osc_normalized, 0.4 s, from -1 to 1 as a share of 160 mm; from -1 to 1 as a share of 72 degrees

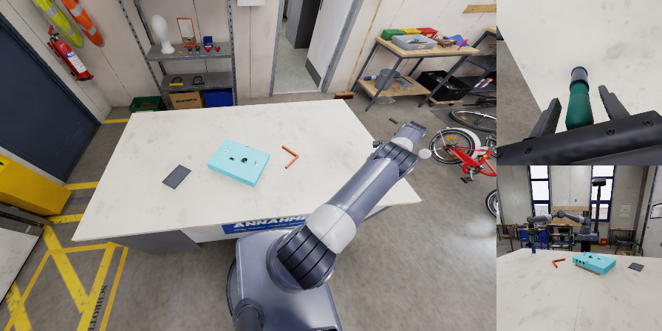R 448 -566 154, 0 1 -100, 100 0 0, 62. Base. Head -6 54. Camera 14 144 843, 58 -6 -81, -10 -99 0

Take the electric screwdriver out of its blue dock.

[0.000, 0.000, 0.000, 0.001, 0.001, 0.000, 0.77, 0.000, 0.000, 0.000, 0.000, 0.000]
